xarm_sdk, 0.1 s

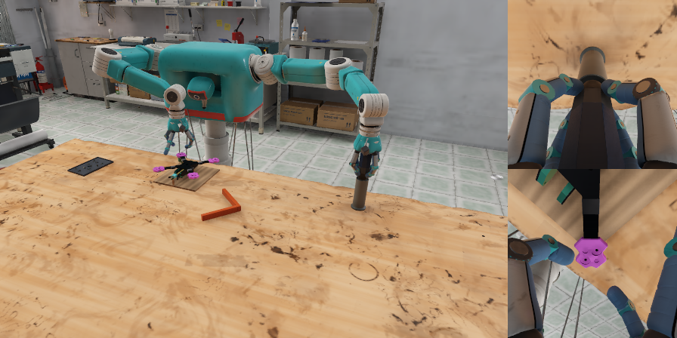R 324 10 81, 0 0 -100, -1 -100 0, 48, tips 0 -31 111, 96 0 109, 0 31 111, -96 0 108. L 381 728 132, 0 0 -100, 71 -70 0, 28, tips 0 21 122, 21 0 122, 0 -21 122, -21 0 122. Base. Camera 1450 790 635, -83 -34 -44, -38 93 0
right.set_servo_cartesian([324.2, 10.0, 80.5, 180.0, -0.3, -0.6])
right.set_gripper_position(324)
right.move_thumb(0.0, -30.7, 111.1)
right.move_index(95.7, 0.0, 109.0)
right.move_middle(0.0, 30.7, 111.4)
right.move_ring(-96.5, 0.0, 108.2)
left.set_servo_cartesian([380.8, 727.8, 132.0, -179.9, -0.1, 45.6])
left.set_gripper_position(188)
left.move_thumb(0.0, 20.8, 122.0)
left.move_index(20.9, 0.0, 122.2)
left.move_middle(0.0, -20.5, 122.4)
left.move_ring(-20.5, 0.0, 122.3)
base.move(0.0, 0.0, 0.0)

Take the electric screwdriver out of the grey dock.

right.set_servo_cartesian([324.3, 10.3, 80.5, 180.0, -0.3, -0.6])
right.set_gripper_position(322)
right.move_thumb(0.0, -30.2, 111.1)
right.move_index(96.7, 0.0, 108.5)
right.move_middle(0.0, 29.9, 111.3)
right.move_ring(-95.7, 0.0, 108.6)
left.set_servo_cartesian([381.5, 727.9, 136.1, -179.8, -0.1, 45.6])
left.set_gripper_position(87)
left.move_thumb(0.0, -5.0, 105.2)
left.move_index(-14.7, 0.0, 95.6)
left.move_middle(0.0, 15.6, 95.2)
left.move_ring(15.4, 0.0, 95.3)
